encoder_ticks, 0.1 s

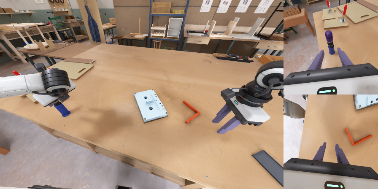R joints 74 64 -67 115 -93 101 -41, 406 -301 139, 0 0 -100, 100 0 0, 40. L joints 106 71 -112 123 -130 105 -61, 430 487 175, 25 68 -69, 94 -34 1, 58. Torso joints 312. Base. Camera 152 11 526, 72 9 -68, 13 -99 0
2888,2776,1290,3356,994,3196,1584,40,3249,2861,770,3452,568,3242,1352,58,312,0,0,2048

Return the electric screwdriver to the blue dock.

done
